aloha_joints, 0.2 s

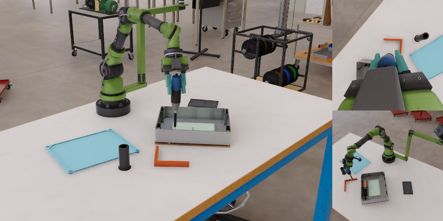R joints 1 24 -9 74 -27 71 8, 532 -111 274, 34 -23 -91, -56 -83 0, 42. Camera 1523 -1155 803, -65 65 -39, 71 71 0
[0.022, 0.421, -0.161, 1.292, -0.464, 1.236, 0.144, 0.44]

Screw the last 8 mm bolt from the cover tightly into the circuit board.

[-0.094, 0.419, -0.157, 1.293, -0.528, 1.265, 0.249, 0.34]
